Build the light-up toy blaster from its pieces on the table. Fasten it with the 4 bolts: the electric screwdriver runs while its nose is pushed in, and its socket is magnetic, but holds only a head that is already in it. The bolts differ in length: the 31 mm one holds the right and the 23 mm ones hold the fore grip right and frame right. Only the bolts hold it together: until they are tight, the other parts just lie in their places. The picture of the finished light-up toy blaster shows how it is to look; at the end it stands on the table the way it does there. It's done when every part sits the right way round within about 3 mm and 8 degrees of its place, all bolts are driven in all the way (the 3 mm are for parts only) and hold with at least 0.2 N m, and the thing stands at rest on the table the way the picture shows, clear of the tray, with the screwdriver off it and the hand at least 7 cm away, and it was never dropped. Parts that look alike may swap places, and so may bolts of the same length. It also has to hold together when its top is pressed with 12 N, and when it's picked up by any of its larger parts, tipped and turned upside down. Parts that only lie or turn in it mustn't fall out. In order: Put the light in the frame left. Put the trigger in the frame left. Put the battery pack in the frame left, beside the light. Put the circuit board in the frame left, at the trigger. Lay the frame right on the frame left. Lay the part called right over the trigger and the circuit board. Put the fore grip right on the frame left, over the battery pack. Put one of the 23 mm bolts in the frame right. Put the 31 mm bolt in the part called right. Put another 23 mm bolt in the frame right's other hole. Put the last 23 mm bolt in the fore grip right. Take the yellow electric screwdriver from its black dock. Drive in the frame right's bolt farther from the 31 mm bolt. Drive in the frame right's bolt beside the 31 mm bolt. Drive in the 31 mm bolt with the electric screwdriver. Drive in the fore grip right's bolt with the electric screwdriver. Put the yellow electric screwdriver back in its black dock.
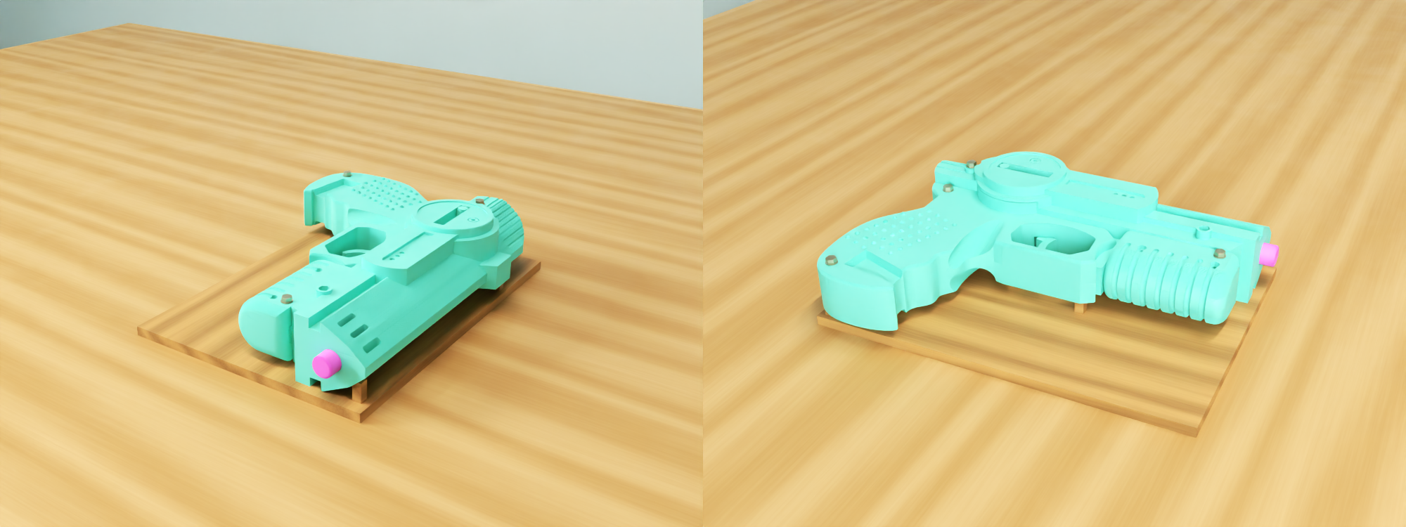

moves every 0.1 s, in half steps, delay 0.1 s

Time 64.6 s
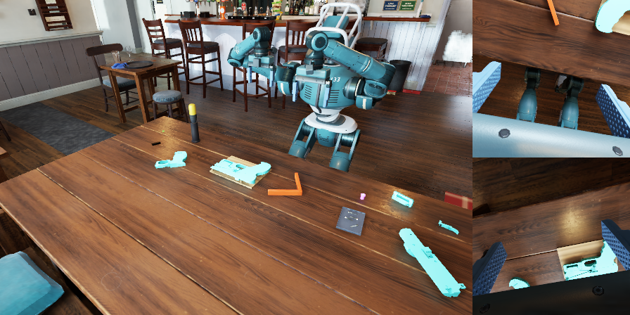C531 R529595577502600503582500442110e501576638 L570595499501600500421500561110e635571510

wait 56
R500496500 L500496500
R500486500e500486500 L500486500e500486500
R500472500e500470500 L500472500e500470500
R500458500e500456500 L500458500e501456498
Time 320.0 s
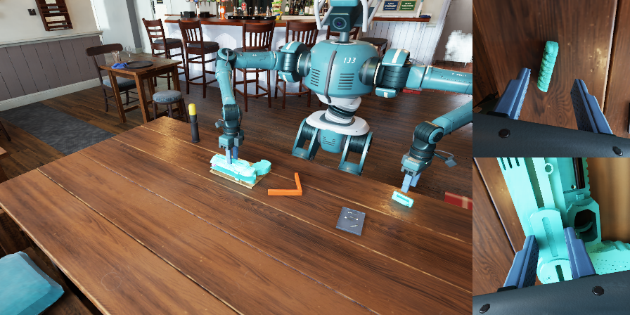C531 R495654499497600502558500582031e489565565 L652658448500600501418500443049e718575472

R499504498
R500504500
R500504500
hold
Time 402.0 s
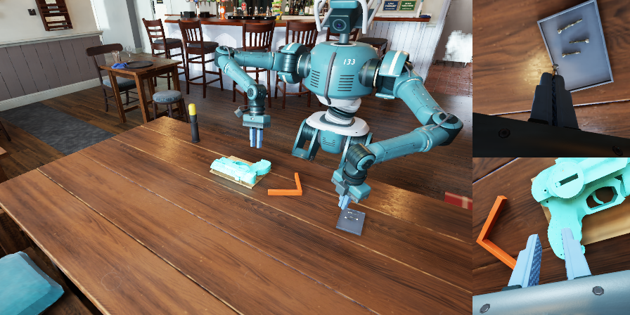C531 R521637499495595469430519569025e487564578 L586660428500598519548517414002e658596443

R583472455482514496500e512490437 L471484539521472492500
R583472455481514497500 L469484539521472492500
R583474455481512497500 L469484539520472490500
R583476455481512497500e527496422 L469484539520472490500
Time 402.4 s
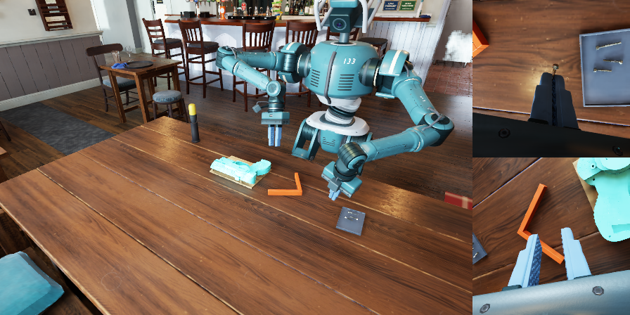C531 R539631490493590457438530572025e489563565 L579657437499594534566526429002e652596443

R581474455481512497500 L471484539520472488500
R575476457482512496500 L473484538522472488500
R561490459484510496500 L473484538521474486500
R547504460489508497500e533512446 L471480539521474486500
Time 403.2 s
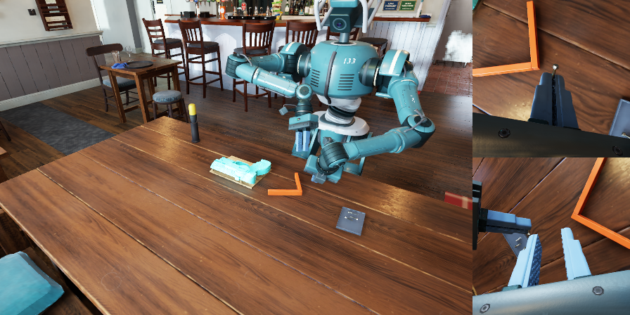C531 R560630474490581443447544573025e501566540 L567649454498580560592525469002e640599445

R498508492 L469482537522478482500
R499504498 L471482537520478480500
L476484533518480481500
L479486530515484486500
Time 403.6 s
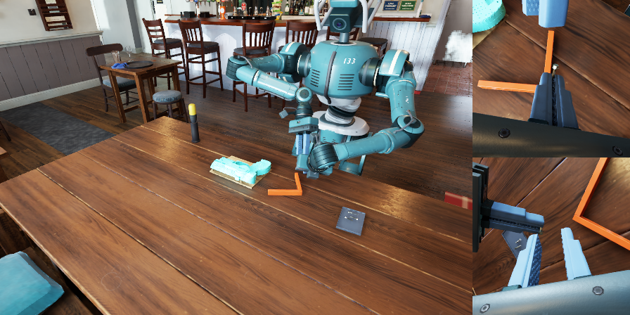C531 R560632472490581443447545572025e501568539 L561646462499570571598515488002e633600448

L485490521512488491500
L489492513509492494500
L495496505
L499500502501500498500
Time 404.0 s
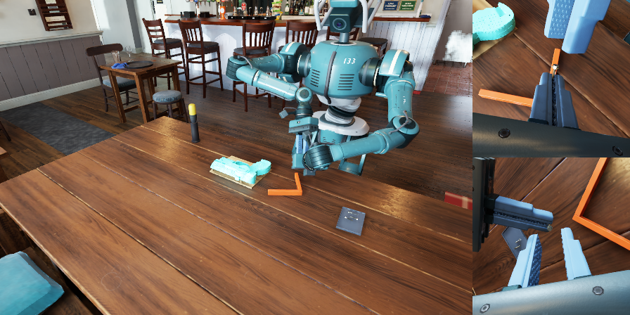C531 R560632472490581443447545572025e501568539 L559643466497564576600508496002e630601449

hold
L500500500
hold
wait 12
R499502498500500500490
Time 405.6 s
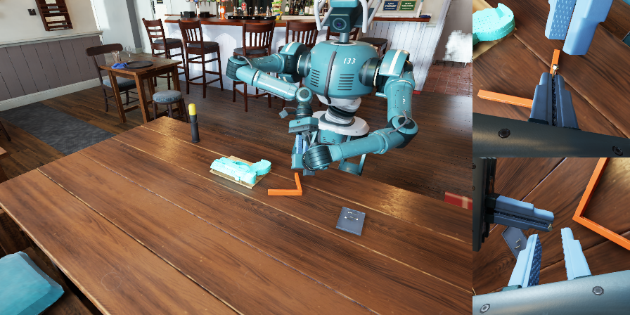C531 R560632472490581443447545572025e501568539 L559644466498564577600508496002e630601449

R501506496
R500510494498500501500
R499518490
R498522486
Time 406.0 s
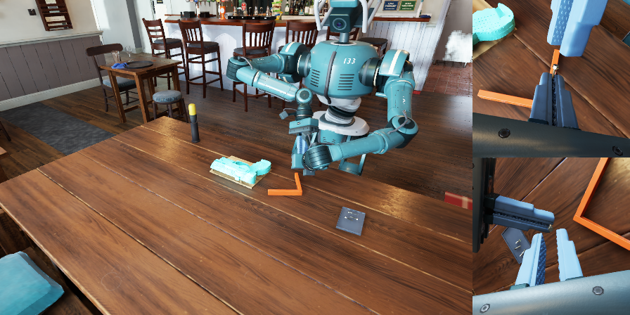C531 R560633472490581442447545572015e502569538 L559644466498564577600508496002e630601449

R498522486
R499516488498500499500
R500510492
R499506496e501496498
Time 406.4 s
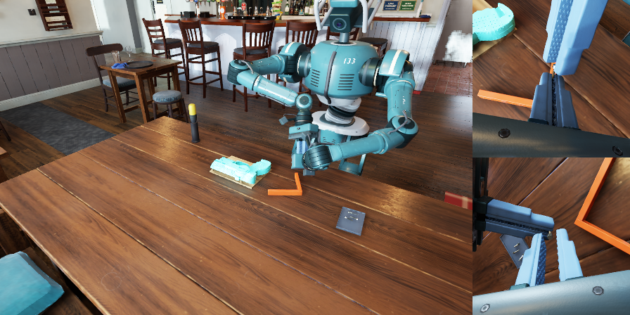C531 R560637469490580441447546572015e502572537 L559644466498564577600508496002e630601449

hold
hold
hold
R500498500500500500486
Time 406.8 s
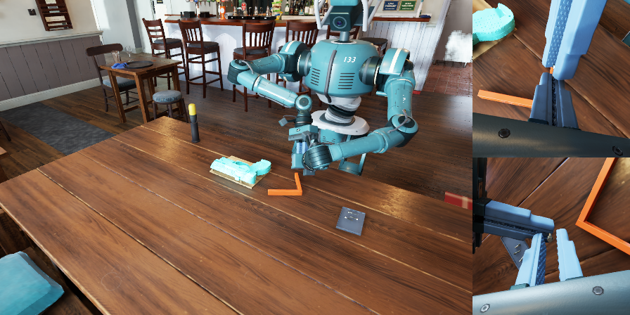C531 R560638468490580441448546572015e503572537 L559644466498564577600508496002e630600449

hold
hold
hold
hold
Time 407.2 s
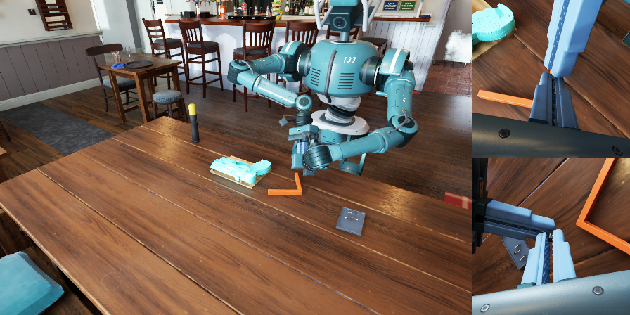C531 R560638468490580441448546572006e503571537 L559644466498564577600508496002e630600449

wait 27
L500500500500500500514
L500500500500500500510
hold
hold
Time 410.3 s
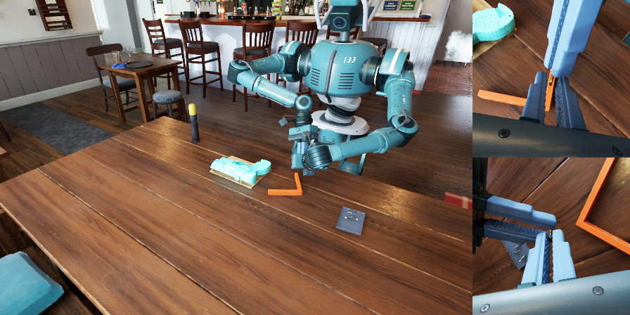C531 R560638468490580441448546572006e503571537 L559644466498564577600508496014e630600449

hold
L500496494
L500490485
R500502500 L501478475
R496502501502500499500 L501470466499500502510
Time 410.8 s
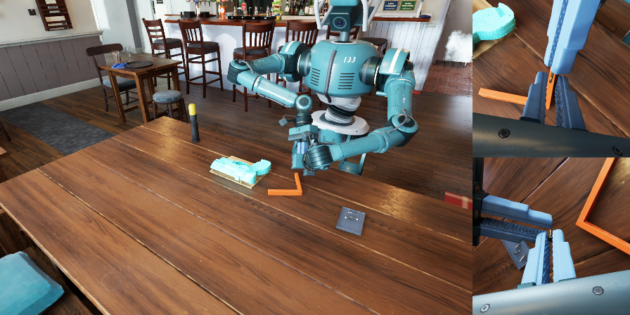C531 R560638468490580441448546572006e503571537 L559643464498564577600508496012e629599449

R486504508506498500500 L506470459495504505500
R473506514511498501500 L510478460494508508500
R454512523518498499500 L514490467491514513500
R439518529526498497500 L520504476488518518500
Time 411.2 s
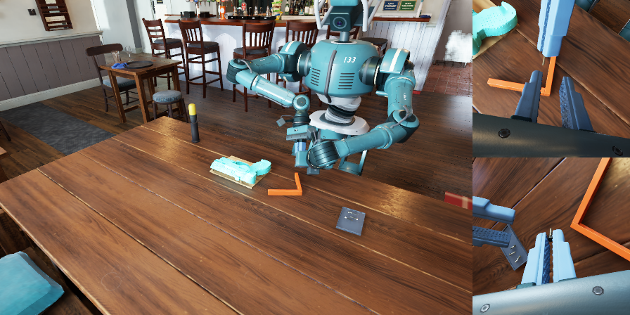C531 R557639470490583444447543573006e501571539 L560637457498566575599511493022e628595448

R427520536531496498500e474478540 L524512483485522521500
R420520540533496499500 L525518487483524523500e535504491
R416520543535496499500e479484539 L526520489483524523500
R414522544536496496500 L528524488485524521500
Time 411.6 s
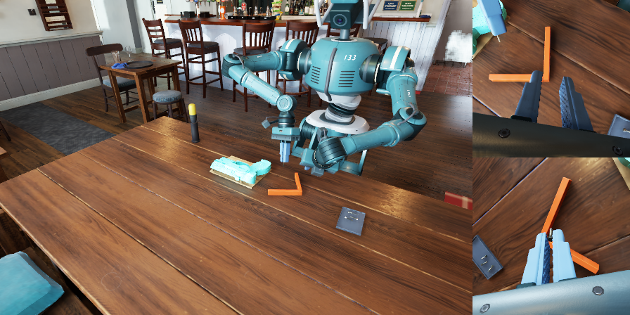C531 R542642477493592462445528579006e496567547 L564638452498573568594524476022e633593446

R415516539534496497500 L525514485485526521500
R422524542534496497500 L527518486485528521500
R435526534529496498500 L525520487485528521500
R449530526522496498500 L527520486484526519500
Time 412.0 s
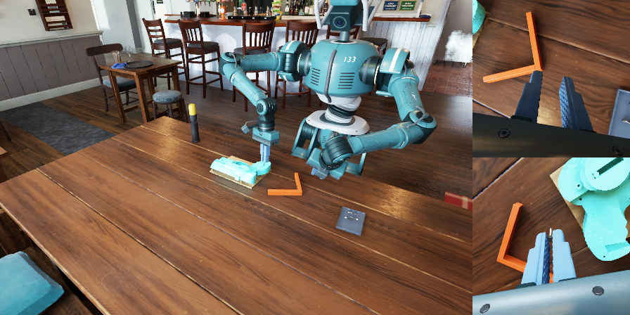C531 R523647486496599489443507582006e492568554 L570643449499581558581535454022e642595444

R465530518515498500500 L527520486484526517500
R480528510508500500500 L528520488484528517500
R493522504 L526520489486530516500
R498514501 L525518487486530516500
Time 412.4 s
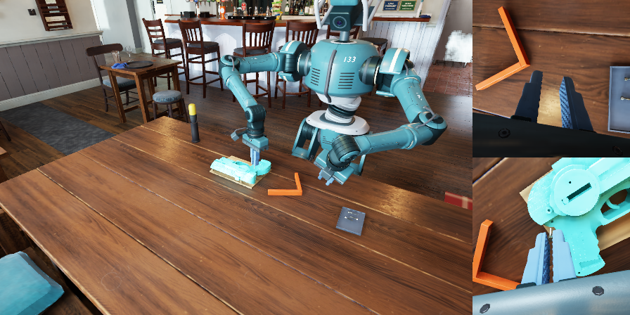C531 R517652490497600499442499582006e492570554 L575647447498587550568538437022e647596444

L525518487485530514500
R500502500 L527518486483530513500
L527518484485530512500
L525518485485530512500
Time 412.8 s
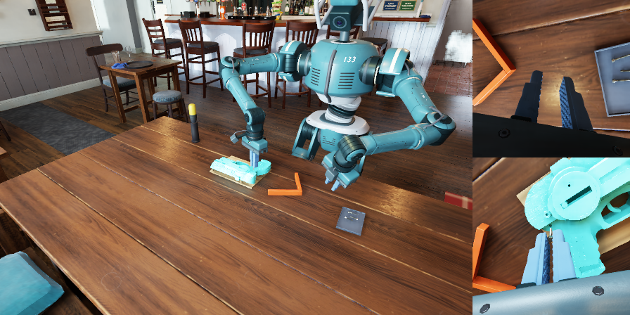C531 R517654490497600499442499582006e492571554 L581651444499592540547536420022e654596443

L527518486484532510500
L527516486484532510500
L527516486486532510500
L525518487486532508500
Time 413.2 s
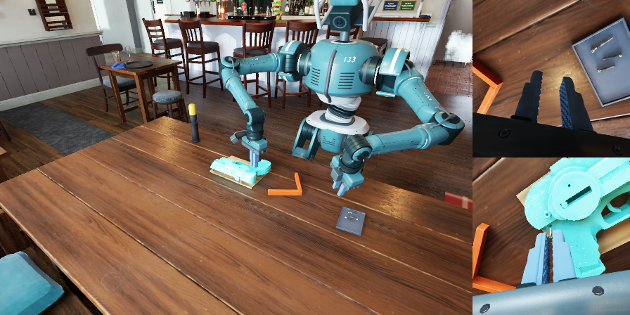C531 R517654490497600499442499582006e492571554 L586655441499595530524529407022e660596444

L525518487483532507500
L525518487483532507500
L527518486485532506500
L528518488486532504500
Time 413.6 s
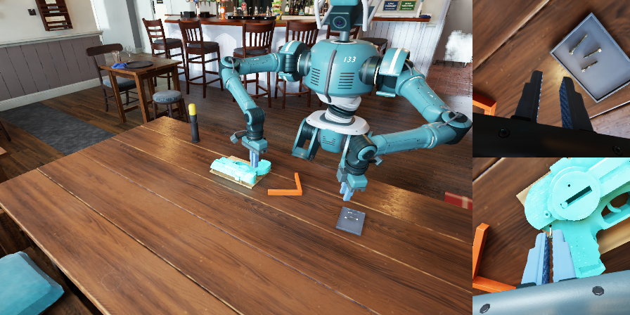C531 R517654490497600499442499582006e492571554 L592658438499598519500519402022e666595444

L527516486485532504500
L525516487485532504500
L524514487486530502500
L520512488488526501500
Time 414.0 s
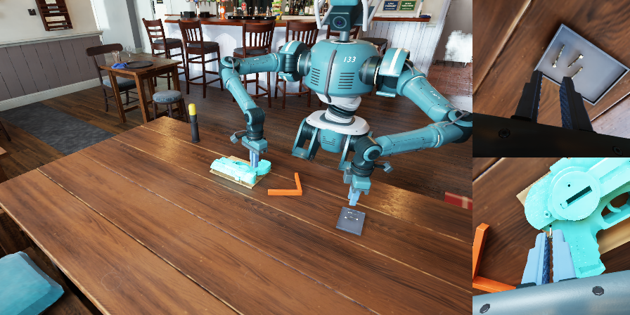C531 R517654490497600499442499582006e492571554 L598662435499600508476508403022e672595445

L514508492492518500500
L511506495496512501500
L504504499498506501500
hold
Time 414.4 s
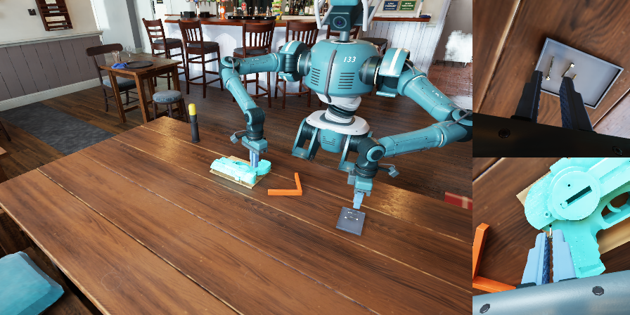C531 R517654490497600499442499582006e492571554 L601664434499600502462501407022e675594446

hold
hold
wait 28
R500502500
R502504499
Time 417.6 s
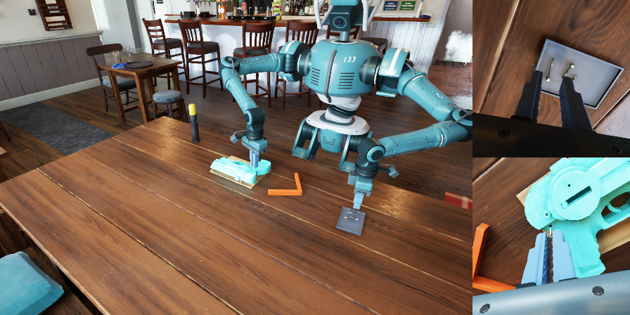C531 R517654490497600499442499582006e492571554 L601664434499600501462501408022e675594446

R502506499499500502500
R501508502497500503500
R501508502497500503500
R498508501
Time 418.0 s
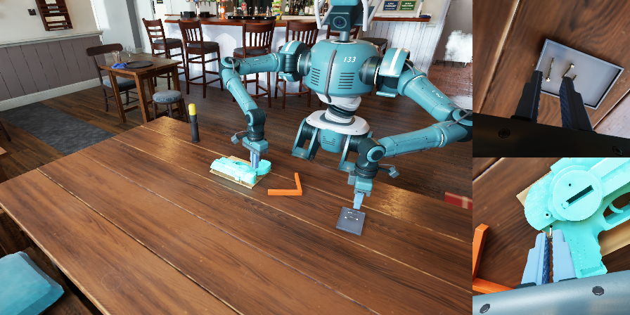C531 R517656490496600497442500582006e492572554 L601664434499600501462501408022e675594446

R500508500
R500508500
R499506498
R499506498
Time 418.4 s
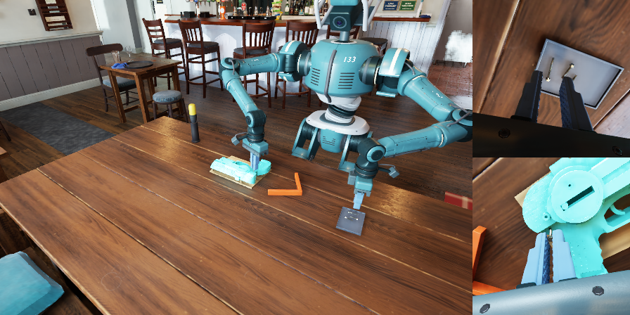C531 R517657490495600497443500582006e492573554 L601664434499600501462501408022e675594446

R500506500
R498508501
R498506501
R500506500
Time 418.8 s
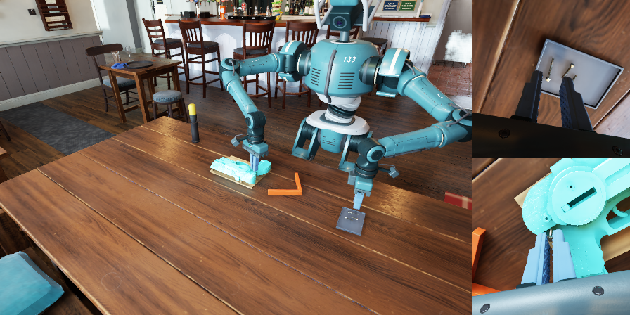C531 R517659490495600497443500582006e493573553 L601664434499600501462501408022e675594446

R500506500
R500508500
R500506500
R500506500
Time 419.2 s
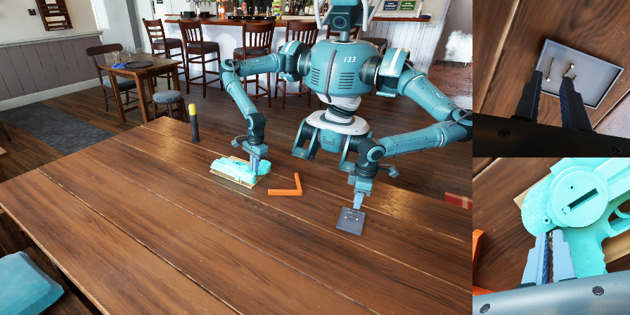C531 R517660490495600497443500582006e493574553 L601664434499600501462501408022e675594446

R500506500
R500508500
R500500500
hold
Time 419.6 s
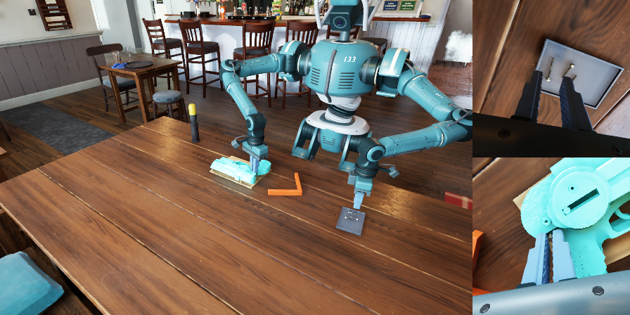C531 R517660490495600497443500582006e493575553 L601664434499600501462501408022e675594446

hold
hold
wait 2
R500500500500500500514
R500500500498500501507
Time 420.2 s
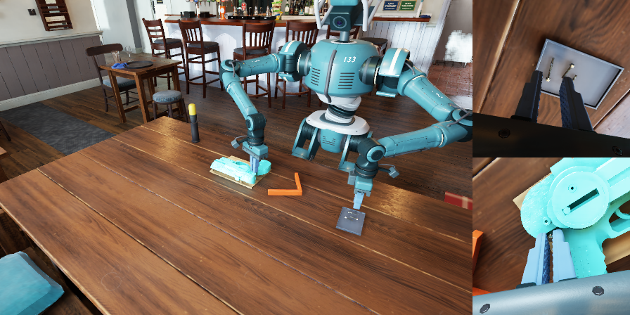C531 R517660490495600497443500582006e493574553 L601664434499600501462501408022e675594446

hold
hold
hold
R500496500
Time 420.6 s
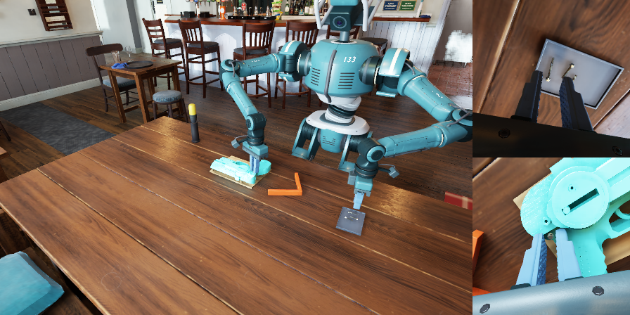C531 R517660490495600496443500582013e493574553 L601664434499600501462501408022e675594446

R500488500
R500474500
R500462500
R500454500
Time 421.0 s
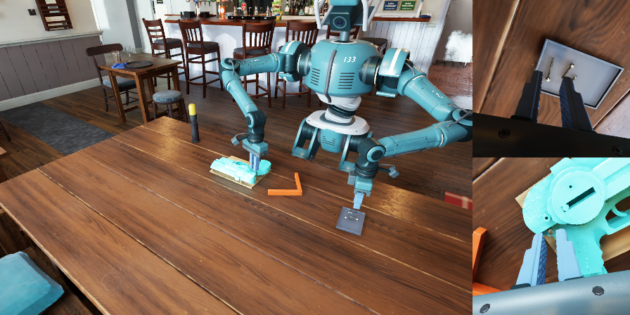C531 R517657490495600496443500582013e492573554 L601664434499600501462501408022e675594446

R500452500
R500460500
R502472499
R500488500
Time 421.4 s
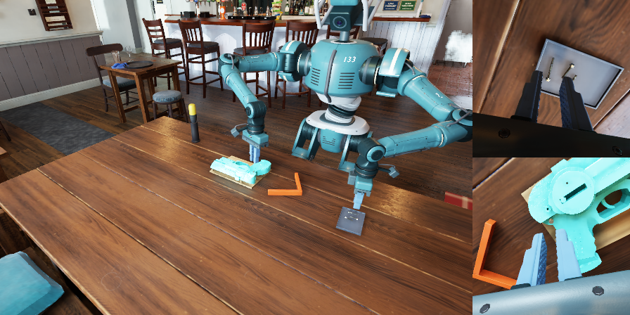C531 R517648490495600496443500582013e492569556 L601664434499600501462501408022e675594446

R500496500
hold
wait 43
L500502500500500500487
L500506500
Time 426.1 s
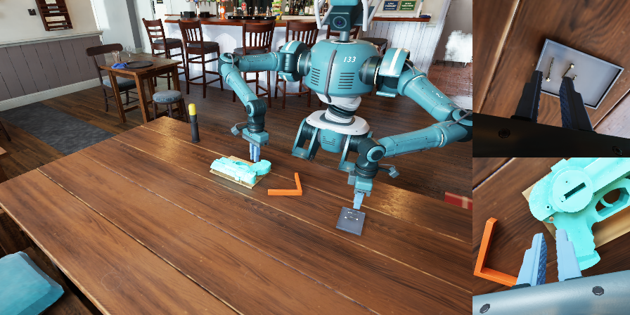C531 R517647490495600496443500582013e492568556 L601664434499600501462501408022e675594446

L500512500500502500500
L500520500
L501526502500504500500
L501528502
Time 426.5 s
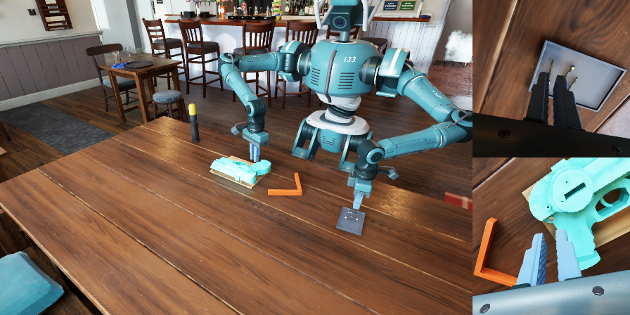C531 R517647490495600496443500582013e492568556 L601667434499600501461501408007e675595446

L500528500500502500500
L498520501
L498512501
hold
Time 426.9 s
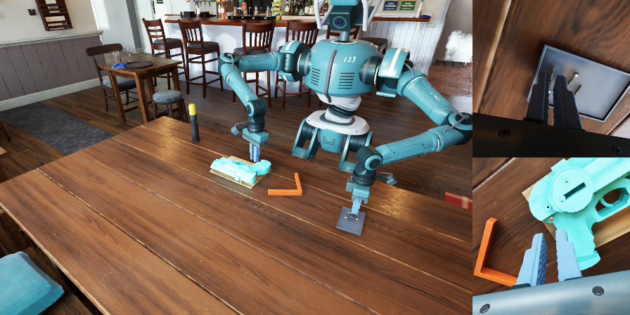C531 R517647490495600496443500582013e492568556 L601672434500600502459501409007e674597446

L502502499
hold
hold
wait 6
L500500500500496500500
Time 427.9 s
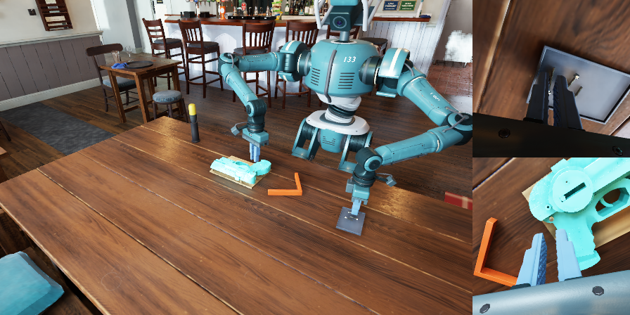C531 R517647490495600496443500582013e492568556 L601673434499600501459501409007e674598446

L498502501500494500500
L499506502500490500500
L501506502500490500500
L501506502498492501500
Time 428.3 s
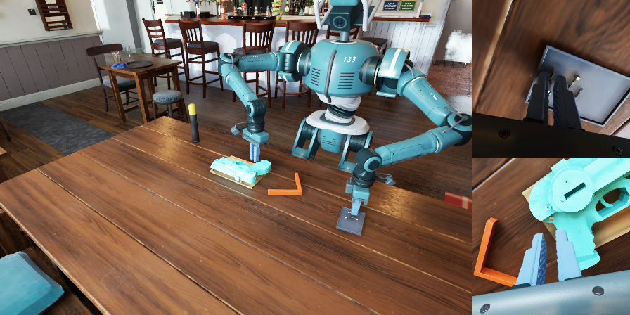C531 R517647490495600496443500582013e492568556 L601674434499600501464501407007e674598446

L500504500
L500506500
L500506500
L500506500
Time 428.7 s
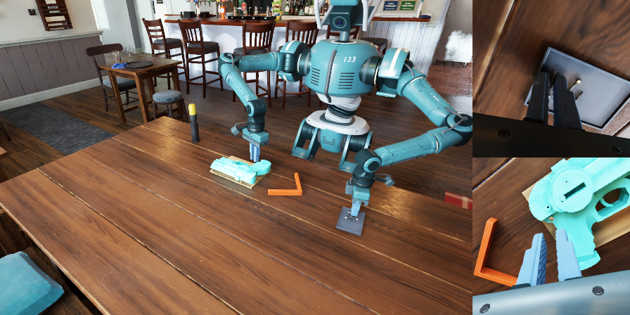C531 R517647490495600496443500582013e492568556 L601675434499600501467500406007e674599447

L500504500
L500500500
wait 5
L500500500500500500493
hold
hold
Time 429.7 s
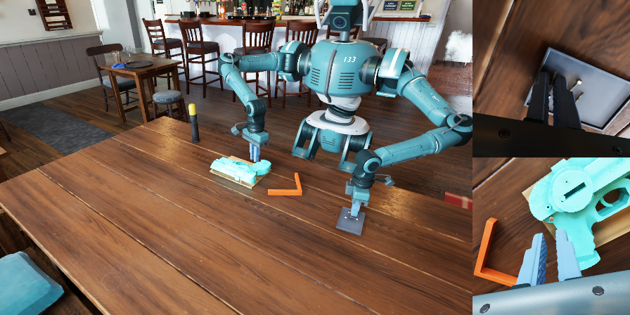C531 R517647490495600496443500582013e492568556 L601675434499600501467500406003e674599447

hold
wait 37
R502500499500500500511 L500498500
R507496496499502496500 L500490500
R515490494496506493500 L500480500
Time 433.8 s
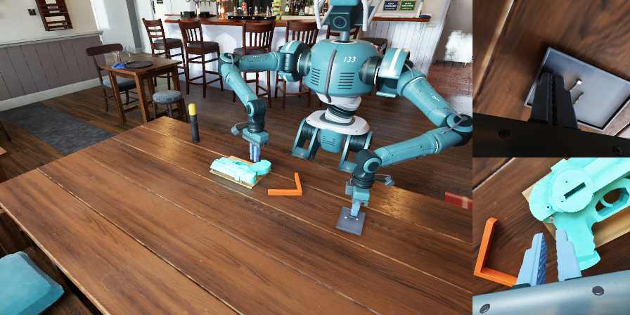C531 R517647490495600496443500582014e492568556 L601675434499600501467500406002e674599447

R526482489492512488500 L496468501501500502500
R537474484490516484500 L491458506501500504500
R548468479488520478500 L479452516503502512500
R554464477487522475500 L467454525505504519500
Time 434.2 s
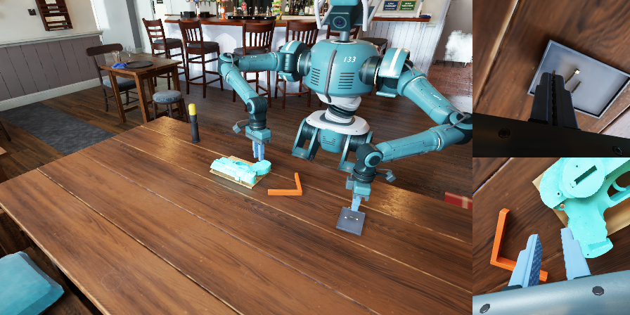C531 R522643487503600492449509586024e491568557 L600668435498600501467500406002e675597446

R555460475486522473500 L454462535507506527500
R555460475488522472500 L443468542509506533500
R556462477490522470500 L440472547508504537500
R556462477490522470500 L438470548508504537500
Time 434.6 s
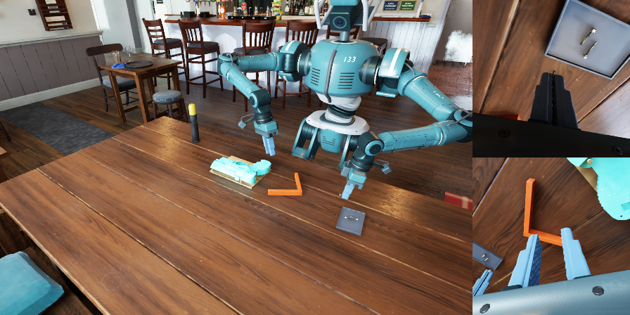C531 R534635482519596481467525591024e491569558 L591660442480598506463498407002e677596447

R556460477492520469500 L438470548508506537500
R556464477492518471500 L436470548508506537500
R551478476493516475500e502506491 L438470548507506540500
R546494477495512481500 L438470548507506540500
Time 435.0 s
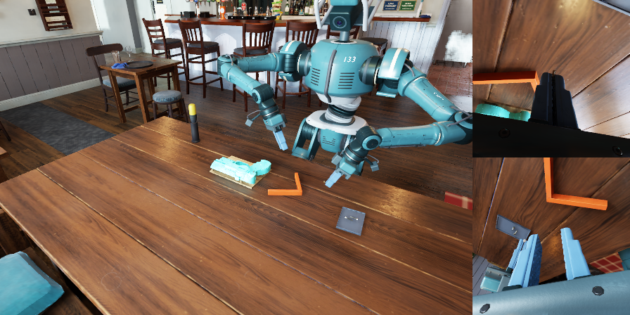C531 R545627478536589471488536593024e490570559 L577653452455588512461493408002e678598448

R536512480496508486500 L440470547506504538500
R528524482498504492500 L442472547506504538500
R517522487 L447470541505504534500
R511514493 L457474534503504528500
